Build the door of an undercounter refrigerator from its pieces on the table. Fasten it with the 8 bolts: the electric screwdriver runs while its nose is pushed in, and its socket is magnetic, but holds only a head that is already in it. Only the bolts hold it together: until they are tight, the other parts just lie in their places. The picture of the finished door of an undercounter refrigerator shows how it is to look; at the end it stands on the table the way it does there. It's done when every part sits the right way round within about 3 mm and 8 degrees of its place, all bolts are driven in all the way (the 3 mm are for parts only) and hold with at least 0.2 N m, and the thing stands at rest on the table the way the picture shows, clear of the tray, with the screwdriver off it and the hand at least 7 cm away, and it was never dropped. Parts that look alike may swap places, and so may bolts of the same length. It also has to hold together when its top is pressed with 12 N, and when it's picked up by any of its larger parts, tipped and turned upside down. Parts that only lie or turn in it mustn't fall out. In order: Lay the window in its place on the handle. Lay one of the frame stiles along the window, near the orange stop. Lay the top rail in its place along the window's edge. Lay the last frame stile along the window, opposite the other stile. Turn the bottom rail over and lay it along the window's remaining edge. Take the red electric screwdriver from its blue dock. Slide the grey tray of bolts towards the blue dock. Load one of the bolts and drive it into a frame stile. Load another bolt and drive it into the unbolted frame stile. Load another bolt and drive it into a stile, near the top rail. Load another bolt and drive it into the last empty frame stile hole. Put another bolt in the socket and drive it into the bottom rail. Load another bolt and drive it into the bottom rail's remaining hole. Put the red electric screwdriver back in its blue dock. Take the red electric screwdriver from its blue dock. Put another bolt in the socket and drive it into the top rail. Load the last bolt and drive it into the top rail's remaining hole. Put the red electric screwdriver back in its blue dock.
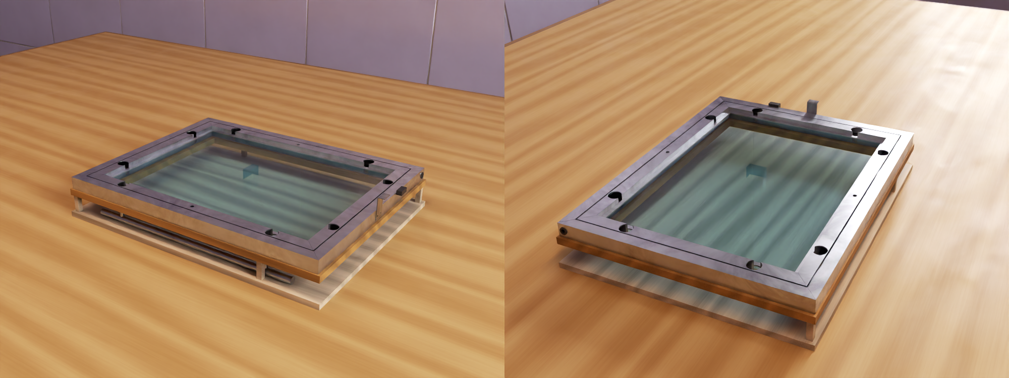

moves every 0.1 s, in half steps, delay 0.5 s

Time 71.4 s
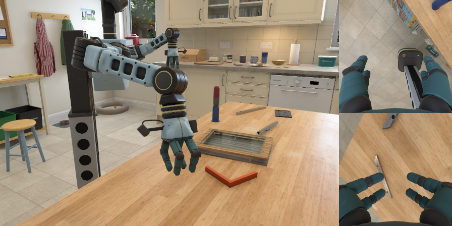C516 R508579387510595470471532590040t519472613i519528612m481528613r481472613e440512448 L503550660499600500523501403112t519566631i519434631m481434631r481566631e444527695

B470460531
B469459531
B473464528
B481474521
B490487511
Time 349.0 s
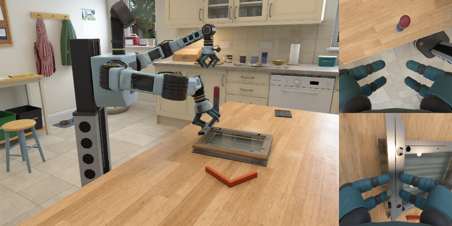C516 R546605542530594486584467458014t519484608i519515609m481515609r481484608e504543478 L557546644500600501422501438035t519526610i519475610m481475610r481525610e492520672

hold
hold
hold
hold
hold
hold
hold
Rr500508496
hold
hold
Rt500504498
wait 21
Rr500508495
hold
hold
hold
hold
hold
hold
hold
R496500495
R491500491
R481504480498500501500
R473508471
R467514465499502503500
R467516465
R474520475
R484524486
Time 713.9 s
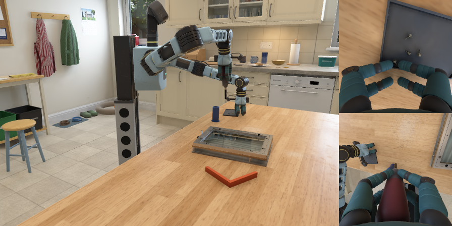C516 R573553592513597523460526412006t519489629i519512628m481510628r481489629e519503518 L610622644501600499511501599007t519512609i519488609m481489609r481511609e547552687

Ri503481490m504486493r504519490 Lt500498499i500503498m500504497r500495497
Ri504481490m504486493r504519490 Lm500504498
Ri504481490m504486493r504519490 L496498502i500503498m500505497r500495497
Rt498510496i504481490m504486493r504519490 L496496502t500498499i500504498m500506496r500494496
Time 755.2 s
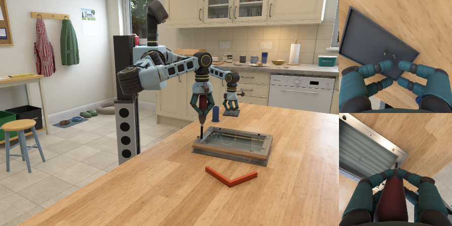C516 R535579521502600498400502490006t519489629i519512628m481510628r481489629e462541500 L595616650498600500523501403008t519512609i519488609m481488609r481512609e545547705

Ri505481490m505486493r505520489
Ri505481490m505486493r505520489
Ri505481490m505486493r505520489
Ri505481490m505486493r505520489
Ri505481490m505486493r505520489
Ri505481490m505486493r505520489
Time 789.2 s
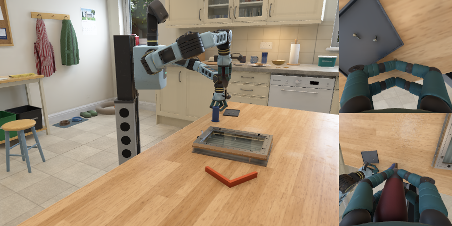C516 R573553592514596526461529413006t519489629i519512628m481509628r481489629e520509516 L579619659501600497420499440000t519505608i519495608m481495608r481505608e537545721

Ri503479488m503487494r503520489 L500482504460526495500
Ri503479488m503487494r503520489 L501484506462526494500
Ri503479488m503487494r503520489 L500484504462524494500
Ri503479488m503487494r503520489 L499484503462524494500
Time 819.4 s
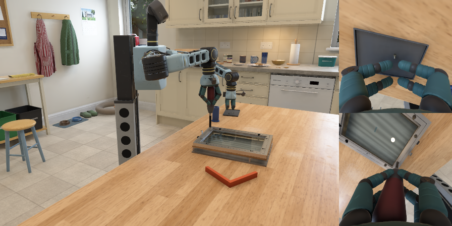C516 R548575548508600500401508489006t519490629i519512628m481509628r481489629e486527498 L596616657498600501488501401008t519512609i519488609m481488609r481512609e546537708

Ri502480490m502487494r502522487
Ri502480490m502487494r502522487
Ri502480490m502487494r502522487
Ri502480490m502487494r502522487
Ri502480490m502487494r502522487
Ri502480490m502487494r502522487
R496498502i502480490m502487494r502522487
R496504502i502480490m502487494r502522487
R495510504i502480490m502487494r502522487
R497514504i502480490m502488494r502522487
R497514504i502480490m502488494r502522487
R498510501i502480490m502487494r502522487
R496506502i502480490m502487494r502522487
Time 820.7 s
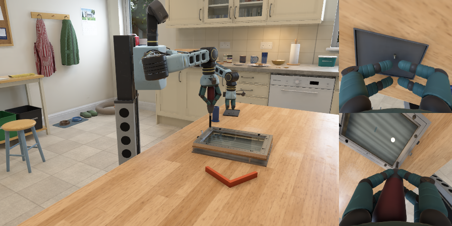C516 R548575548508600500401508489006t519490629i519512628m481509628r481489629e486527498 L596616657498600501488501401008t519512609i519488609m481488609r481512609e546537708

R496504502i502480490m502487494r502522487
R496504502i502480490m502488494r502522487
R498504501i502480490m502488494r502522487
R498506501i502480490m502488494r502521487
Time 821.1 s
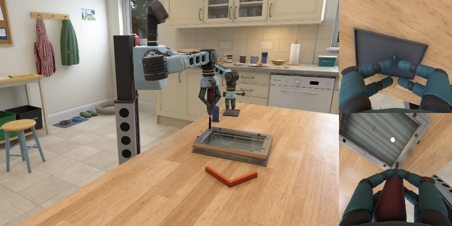C516 R548578548508600500401507490006t519490629i519512628m481509628r481489629e486528498 L596616657499600501488501401008t519512609i519488609m481488609r481512609e546537708

Ri502480490m502488494r502521487
Ri502480490m502488495r502521488
Ri502480490m502488494r502521488
Ri502480490m502488494r502521488
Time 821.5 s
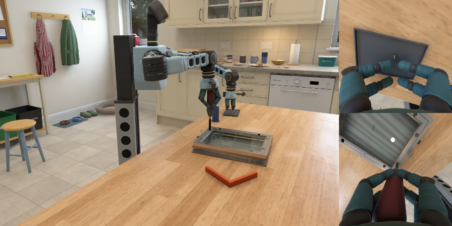C516 R548579548508600500401508489006t519490629i519512628m481509628r481489629e485528498 L596616657499600501488501401008t519512609i519488609m481488609r481512609e546537708

Ri502480490m502487494r502521488
Ri502480490m502488494r502521488
Ri502480490m502488494r502521488
Ri502480490m502488495r502521488
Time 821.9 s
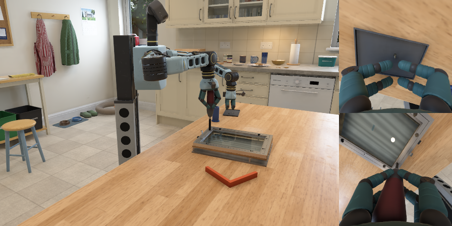C516 R548580548508600499401508489006t519490629i519512628m481509628r481489629e485528498 L596616657499600501488501401008t519512609i519488609m481488609r481512609e546537708

R499502503i502480490m502488495r502521488
R499506503i502480490m502488495r502521488
R499510503i502480490m502487494r502521488
R498514501i502480490m502487494r502521488
R498516501i502480490m502487494r502521488
R498512501i502480490m502487494r502521488
R497512504i502480490m502487494r502521488
R497512504i502480490m502487494r502521488
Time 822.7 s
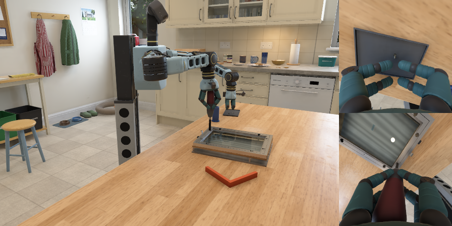C516 R548580548508600499401508489006t519490629i519512628m481509628r481489629e485528498 L596616657499600501488501401008t519512609i519488609m481488609r481512609e546537708

Ri502480489m502487494r502521488
R498510501i502480489m502487494r502521488
R500498500500500500500i502480489m502487494r502521488
Ri502480490m502487494r502521488
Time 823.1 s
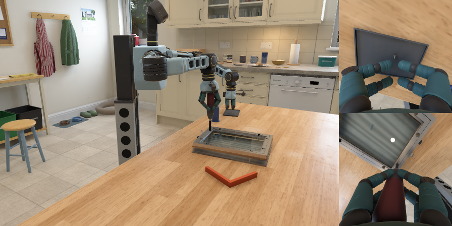C516 R548582548508600499401508489006t519490629i519512628m481509628r481489629e486529498 L596616657499600501488501401008t519512609i519488609m481488609r481512609e546537708

R498498501i502480490m502487494r502521488
Ri502480490m502487494r502521488
Ri502480490m502487494r502521488
Ri502480490m502487494r502521488
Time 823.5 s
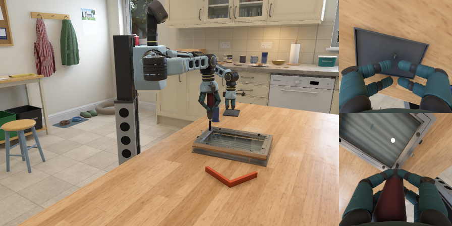C516 R548583548508600499401508489006t519490629i519512628m481509628r481489629e486529498 L596616657499600501488501401008t519512609i519488609m481488609r481512609e546537708

R498502501502500499500i502480490m502487494r502521488
Ri502480490m502487494r502521488
R498504501504502500500i502480490m502487494r502521488
R498508501i502480490m502487494r502521488
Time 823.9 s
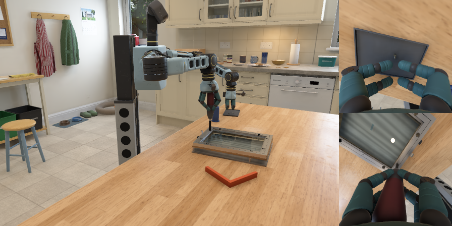C516 R548582548508600499401508489006t519490629i519512628m481509628r481489629e486528498 L596616657499600501488501401008t519512609i519488609m481488609r481512609e546537708

R498512501i502480490m502487494r502521488
Ri502480490m502487494r502521488
R498510501i502480490m502487494r502521489
Ri502480490m502487494r502521489
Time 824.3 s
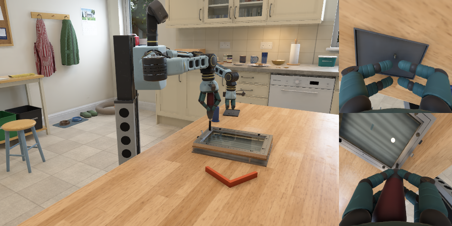C516 R548582548508600499401508489006t519490629i519512628m481509628r481489629e485529498 L596616657499600501488501401008t519512609i519488609m481488609r481512609e546537708

Ri502480490m502487494r502521489
Ri502480490m502487494r502521488
R496508502i502480490m502487494r502521488
Ri502480490m502487494r502521489
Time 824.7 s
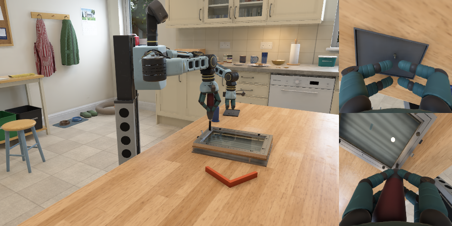C516 R548583548508600500401508490006t519490629i519512628m481509628r481489629e485529498 L596616657499600501488501401008t519512609i519488609m481488609r481512609e546537708

Ri502480490m502487494r502521489
R498508501i502480490m502487494r502521489
Ri502480490m502487494r502521489
Ri502480490m502487494r502521489
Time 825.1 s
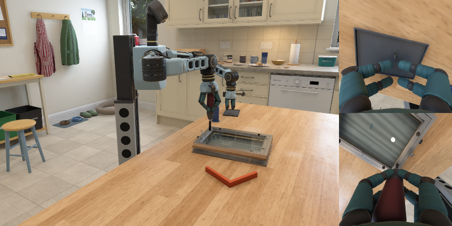C516 R548583548508600500401508490006t519490629i519512628m481509628r481489629e485529498 L596616657499600501488501401008t519512609i519488609m481488609r481512609e546537708

R498508501i502480490m502487494r502521489
Ri502480490m502487494r502521489
R498510501i502480490m502487494r502521489
Ri502480490m502487494r502521489
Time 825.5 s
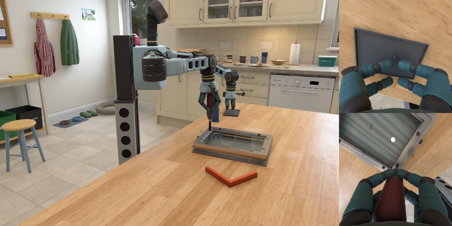C516 R548583548508600500401508490006t519490629i519512628m481509628r481489629e485529498 L596616657499600501488501401008t519512609i519488609m481488609r481512609e546537708

Ri502480490m502487494r502521489
Ri502480490m502487494r502521489
Ri502481490m502486494r502520489
Ri502480490m502487494r502520489
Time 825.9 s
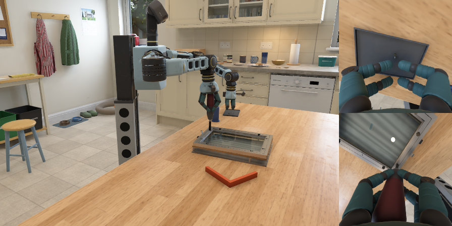C516 R548583548508600500401508490006t519490629i519512628m481509628r481489629e485529498 L596616657499600501488501401008t519512609i519488609m481488609r481512609e546537708

Ri502480490m502487494r502520489
R498510501i502480490m502487494r502521489
Ri502480490m502487494r502521489
Ri502480490m502487494r502521488
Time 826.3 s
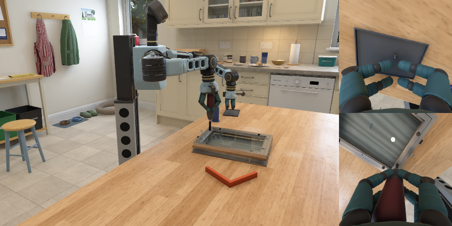C516 R548583548508600500401508490006t519489629i519511628m481510628r481489629e485529498 L596616657499600501488501401008t519512609i519488609m481488609r481512609e546537708

R496512502i502480490m502487494r502521488
Ri502480490m502487494r502521489
Ri502480490m502487494r502520489
Ri502480490m502487494r502521489
Ri502480490m502487494r502521489
R500498500500500500500i502480490m502487494r502521489
Ri502480490m502487494r502520489
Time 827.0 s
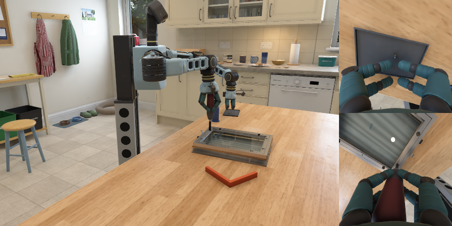C516 R548583548508600500401508490006t519489629i519511628m481509628r481489629e485529498 L596616657499600501488500401008t519512609i519488609m481488609r481512609e546537708

Ri502480490m502487494r502521489
Ri502480490m502487494r502521489
Ri502480490m502487494r502521489
Ri502480490m502487494r502521489
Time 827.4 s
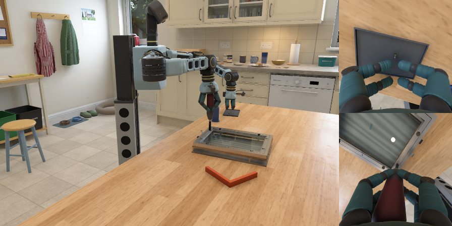C516 R548583548508600500401508490006t519489629i519511628m481509628r481489629e485529498 L596616657499600501488500401008t519512609i519488609m481488609r481512609e546537708

Ri502480490m502487494r502521489
Ri502480490m502487494r502521489
Ri502480490m502487494r502521489
Ri502480490m502487494r502521489
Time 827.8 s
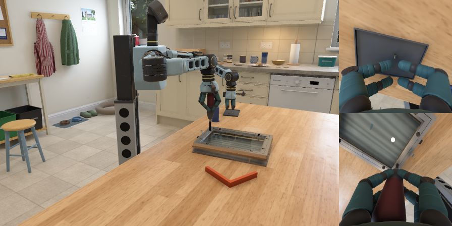C516 R548583548508600500401508490006t519489629i519512628m481509628r481489629e485529498 L596616657499600501488501401008t519512609i519488609m481488609r481512609e546537708

Ri502480490m502487494r502521489
Ri502480490m502487494r502521489
Ri502480490m502487494r502521489
Ri502480490m502487494r502521489
Ri501480490m502487494r502521489
Ri501480490m502487494r501521489
Ri501480490m502487494r501521489
Ri501480490m502487494r501520489
Ri501480490m502487494r501520489
Ri501480490m502487494r501520489
Ri501480490m502487494r501521489
Ri501480490m502487494r501521489
Ri501480490m502487494r501520489
Ri501480490m502487494r501520489
Ri501480490m502487494r501520489
Ri501480490m502487494r501520489
Ri501480490m502487494r501520489
Ri501480490m502487494r501520489
Ri501480490m502487494r501520489
Ri501480490m502487494r501520489
Ri501480490m502487494r501520489
Ri501480490m502487494r501520489
Ri501480490m502487494r501520489
Ri501480490m502487494r501520489
Ri501480490m502487494r501520489
Ri501480490m502487494r501520489
Ri501480490m502487494r501520489
Ri501480490m502487494r501520489
Ri501480490m502487494r501520489
Ri501480490m501487494r501520489
Ri501480490m501487494r501520489
Ri501480490m501487494r501520489
Ri501480490m501487494r501520489
Ri501480490m501487494r501520489
Ri501480490m501487494r501520489
Ri501480490m501487494r501520489
Ri501480490m501487494r501520489
Ri501480490m501487494r501520489
Ri501480490m501487494r501520489
Ri501480490m501487494r501520489
Ri501480490m501487494r501520489
R498502501i501480490m501487494r501520489
R498498501i501480490m501487494r501520489
R498492501i501480490m501487494r501520489
R496486502i501480490m501487494r501520489
R496478502i501480490m501487494r501520489
R496462502i501480490m501487494r501520489
R498450505i501480490m501487494r501520489
R500446513500498500500i501480489m501487494r501520488
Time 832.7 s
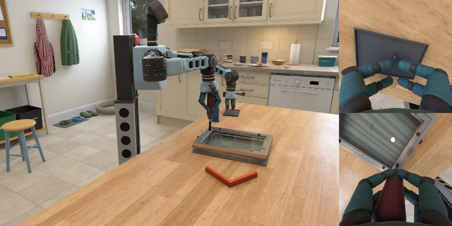C516 R548583548508600500401508490006t519489629i519512628m481509628r481489629e485529498 L596616657499600501488501401008t519512609i519488609m481488609r481512609e546537708

R506450530500496500500i501480489m501487494r501520489
R514460556500492500500i501480489m501487494r501520489
R521470583500488500500i501480489m501487494r501520489
R528478607500484500500i501480489m501487494r501520489e603428538
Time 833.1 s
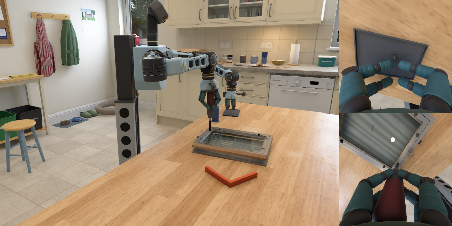C516 R548580548508600500401508490006t519489629i519512628m481510628r481489629e485529498 L596616657498600501488501401008t519512609i519488609m481488609r481512609e546537708

R530480621500480500500i501480489m501487494r501520489
R532480629500480500500i501480489m501487494r501520489
R531480632500480500500i501480489m501487494r501520489e611436581
R530480634502480499500i501480489m501487494r501520489
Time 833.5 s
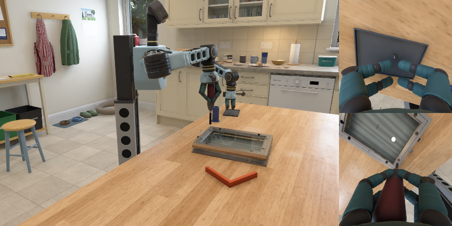C516 R549572552508600500401508488006t519489629i519512628m481509628r481489629e489525498 L596616657499600501488501401008t519512609i519488609m481488609r481512609e546537708

R530478634502480499500i501480489m501487494r501520489
R531480636502480499500i501480489m501488494r501520489e588460606
R532482634502480499500i501480489m501488494r501520489
R531484627502480499500i501480489m501488494r501520489
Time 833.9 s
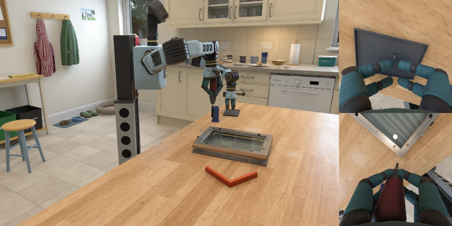C516 R554568571508600500403508478006t519489629i519512628m481509628r481489629e508513506 L596616657498600501488501401008t519512609i519488609m481488609r481512609e546537708

R528484616504482498500i501480489m501488494r501520489
R524486595503484496500t499510495i501480489m501488494r501520489
R518488573501488497500i501480489m501488494r501520489
R511492546i501480489m501488494r501520489
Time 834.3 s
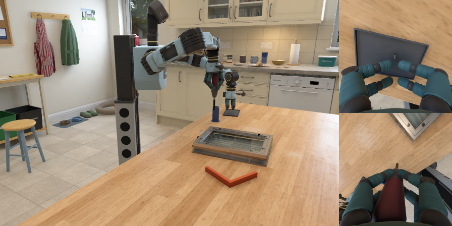C516 R560565594507600500406507467006t519489629i519512628m481509628r481489629e525504523 L596616657499600501488501401008t519512609i519488609m481488609r481512609e546537708

R505494524502496499500i501480489m501488494r501520489
Ri501480489m501488494r501520489
Ri501480489m501488494r501520489
Ri501480489m501488494r501520489
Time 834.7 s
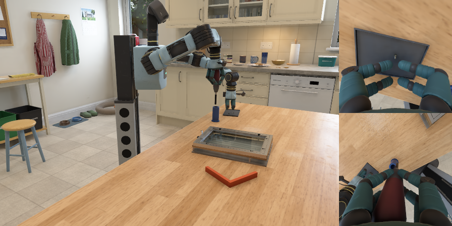C516 R565563614507600501410507457006t519489629i519512628m481509628r481489629e535501541 L596616657498600501488500401008t519512609i519488609m481488609r481512609e546537708

Ri501480489m501488494r501520489
Ri501480489m501488494r501520489
Ri501480489m501488494r501520489
Ri501480489m501488494r501520489
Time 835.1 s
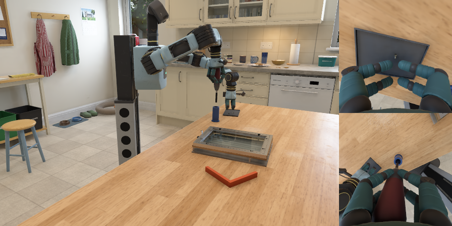C516 R567562620507600502412507453006t519490629i519512628m481509628r481489629e538501546 L596616657499600501488500401008t519512609i519488609m481488609r481512609e546537708

Ri501480489m501488494r501520489
Ri501480489m501488494r501520489
Ri501479489m501488494r501520489
Ri501479489m501488494r501520489
Ri501479489m501488494r501520489
Ri501479489m501488494r501520489
Ri501479489m501488494r501520489
Ri501479489m501488494r501520489
Ri501479489m501488494r501520489
Ri501479489m501488494r501520489
Ri501479489m501488494r501520489
Ri501479489m501488494r501520489
Ri501479489m501488494r501520489
Ri501479489m501488494r501520489
Ri501479489m501488494r501520489
Ri501479489m501488494r501520489
Ri501479489m501488494r501520489
Ri501479489m501488494r501520489
Ri501479489m501488494r501520489
Ri501479489m501488494r501520489
Ri501479489m501488494r501520489
Ri501479489m501488495r501520489
Ri501479489m501488495r501520489
R497498499i501479489m501488494r501520489
R496510497i501479489m501488494r501520489
R496526495i501479489m501488494r501520489
R497544495i501479489m501488494r501520489
R497556495i501479489m501488494r501520489
R496568495i501479489m501488494r501520489e511522504
R496576497i501479489m501488494r501520489
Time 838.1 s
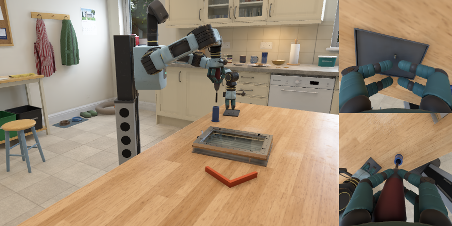C516 R567562620507600502412508453006t519490629i519512628m481509628r481489629e538501546 L596616657498600501488500401008t519512609i519488609m481488609r481512609e546537708

R496574497i501479489m501488494r501520489
R496566497i501479489m501488494r501520489
R496550497i501479489m501488494r501520489
R496538500i501479489m501488494r501520489
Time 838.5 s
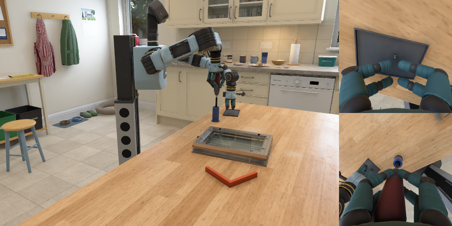C516 R567571619507600502412507453006t519490629i519512628m481509628r481489629e539504546 L596616657498600501488500401008t519512609i519488609m481488609r481512609e546537708

R497526499i501479489m501488494r501520489
R497522499i501479488m501488494r501520489
R499514498i501479488m501488494r501520489
Ri501479488m501488494r501520489
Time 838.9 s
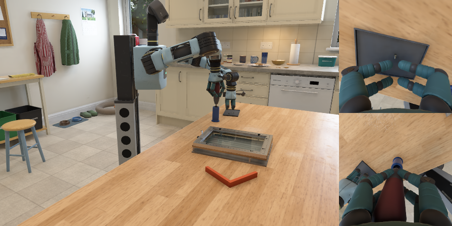C516 R567584619507600502412507453006t519490629i519512628m481509628r481489629e541508546 L596616657499600501488500401008t519512609i519488609m481488609r481512609e546537708

Rt499509496i501479488m501488494r501520489
Ri501479488m501488494r501520489
Ri501479488m501488494r501520489
Ri501479488m501488494r501520489
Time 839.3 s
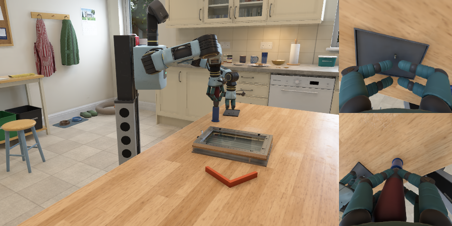C516 R567589619507600502412507453006t519490629i519512628m481509628r481489629e542511547 L596616657499600501488500401008t519512609i519488609m481488609r481512609e545537708

R497500499t499505498i501487494m501493497r501513494
Rt500501499i500498499m500499499r500502499
Rt500498500i500502500m500502500r500498500
Rt500496500i500504500m500504500r500497500
Rt499491501i500508501m500510501r500492501
Rt499476501i500524502m500526502r500477501
Rt499473501i500528502m500529502r500473501
Rt499481500i500518501m500518501r500481500
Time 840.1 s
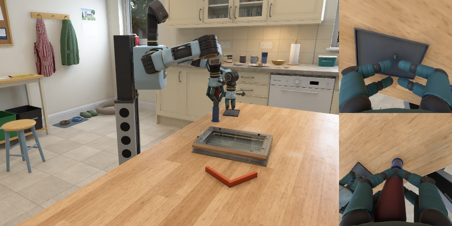C516 R567589619507600502412508453007t520489629i519512628m481509628r481488629e542511547 L596616657499600501488500401008t519512609i519488609m481488609r481512609e546537708

Rt500495500i500505500m500507500r500493500
Rt500503500m500499500r500501500
Rt500504501
hold
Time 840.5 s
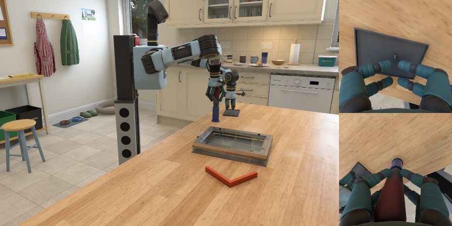C516 R567589619507600502412508453025t519479630i519521630m481519629r481480630e542511547 L596616657499600501488500401008t519512609i519488609m481488609r481512609e546537708

hold
hold
hold
hold
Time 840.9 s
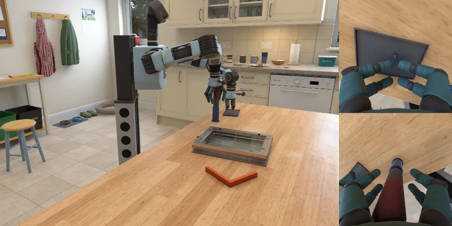C516 R567589619507600502412508453058t519463630i519537631m481536631r481463630e542511547 L596616657499600501488500401008t519512609i519488609m481488609r481512609e546537708

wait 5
R500492500499500503500
R500478500498500505500
R500464500496500506500
R500456500497500508500
R500456500497500508500
R500460500497500508500
R500472500498500505500
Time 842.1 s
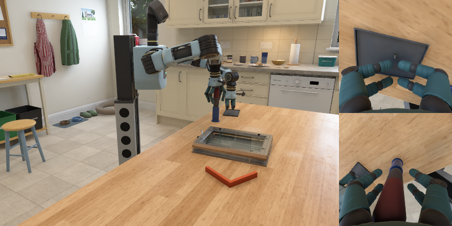C516 R567589619507600502412507453054t519465631i519536631m481535631r481465631e542511547 L596616657499600501488500401008t519512609i519488609m481488609r481512609e546537708

R499484498
hold
hold
hold
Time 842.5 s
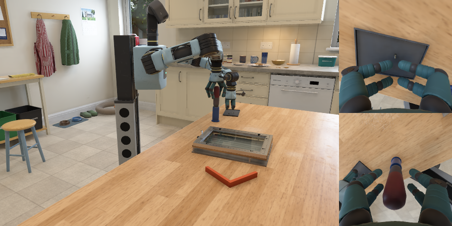C516 R567582619502600500412502453054t519465631i519536631m481535631r481465631e541509548 L596616657499600501488500401008t519512609i519488609m481488609r481512609e546537708

hold
hold
hold
hold
hold
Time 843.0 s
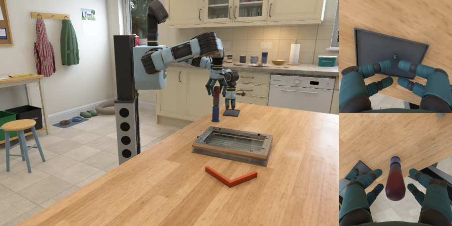C516 R567579619500600500412500453054t519465631i519536631m481535631r481465631e541508548 L596616657499600501488500401008t519512609i519488609m481488609r481512609e546537708

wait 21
R498504501t500508500i500492500m500492500r500508500
R500520500t500512500i500488500m500488500r500512500
R500536500i500488500
R498544501t500506499i500490499m500491499r500510499
R497542499499500498500t500516495i500475492m500475492r500525492
R497534499t500526488i500463481m500462481r500538481
R497526499t500498501i500503501m500504501r500496501
Rt500490504i500512504m500513504r500488504
Rt500488505i500514505m500516505r500486505
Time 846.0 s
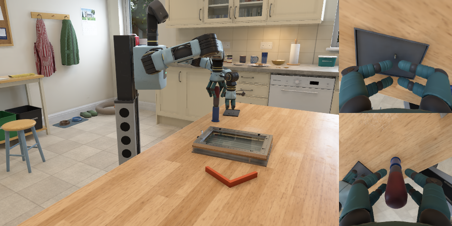C516 R567583619500600500412500453033t519476631i519526631m481525631r481475631e542510548 L596616657499600501488500401008t519512609i519488609m481488609r481512609e546537708

Rt500492502i500511504m500511503r500489503
R497500499t500499500i500503501m500503501r500497501
Ri500499499m500499499r500501499
Ri500497499m500497499
